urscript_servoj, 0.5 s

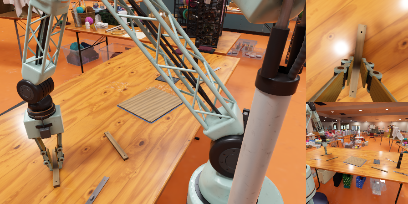R joints -11 35 121 0 24 53, 665 127 26, 1 0 -100, -67 -74 -1, 20. Torso joints 5. Base. Camera -6 593 728, 39 -77 -50, -89 -46 1
servoj([-0.1941, 0.6186, 2.1073, 0.0025, 0.4137, 0.9311])
rq_move(227)
set_torso([0.005])
set_base([0.000, 0.000, 0.0000])

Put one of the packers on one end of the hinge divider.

servoj([-0.1937, 0.5483, 2.0883, 0.0021, 0.5029, 0.9310])
rq_move(255)
